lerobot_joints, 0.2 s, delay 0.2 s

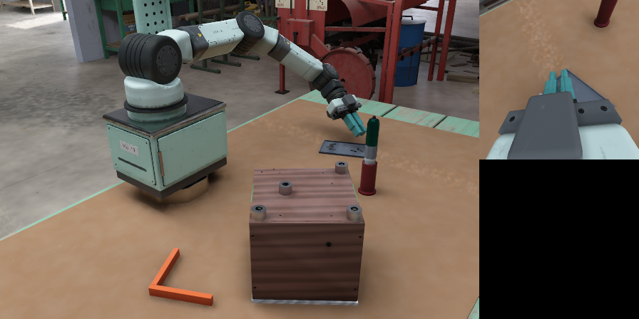R joints -96 86 -43 57 -11 56 112, 302 514 71, 76 -26 -59, -32 -95 0, 10. Camera 890 -694 634, -61 66 -45, 75 66 -4
{"j1.pos": -96.2, "j2.pos": 86.5, "j3.pos": -42.5, "j4.pos": 57.3, "j5.pos": -10.7, "j6.pos": 55.8, "j7.pos": 112.2, "grip.pos": 11}

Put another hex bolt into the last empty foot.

{"j1.pos": -95.6, "j2.pos": 90.3, "j3.pos": -42.7, "j4.pos": 53.2, "j5.pos": -10.7, "j6.pos": 56.9, "j7.pos": 113.9, "grip.pos": 11}
